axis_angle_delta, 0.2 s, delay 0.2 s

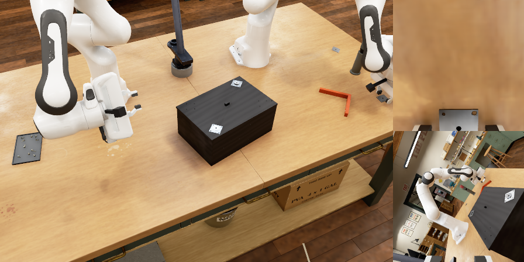R 449 -343 290, 0 100 0, 50 0 -87, 30. L 549 706 18, 0 1 -100, -99 16 0, 50. Camera 1279 -528 998, -64 30 -71, 43 91 0

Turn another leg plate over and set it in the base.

left position: 0.0 0.0 -0.2
